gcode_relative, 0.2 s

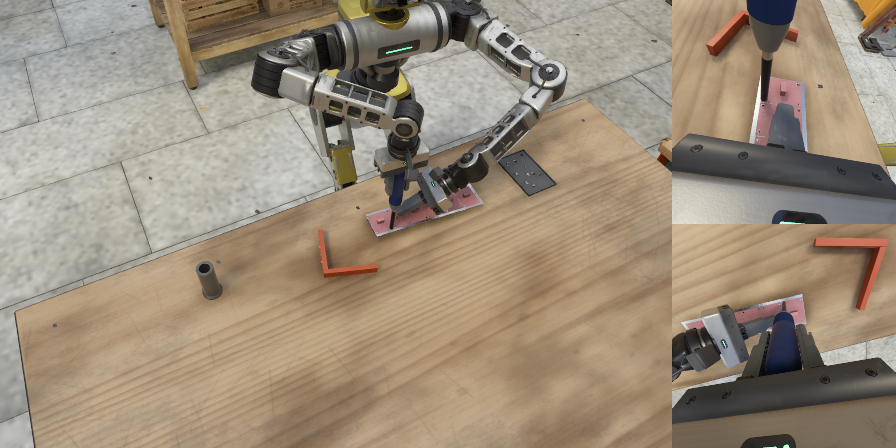R 452 -146 931, 0 0 -100, 1 -100 0, 32. L 427 -110 798, -7 -84 -54, -100 8 0, 0. Base. Camera 1167 -568 1876, -56 21 -80, 35 94 0

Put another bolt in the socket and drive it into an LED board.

T1 G91 G1 X0.0 Y0.0 Z0.0 A0.0 B0.0 C0.0 S0.0
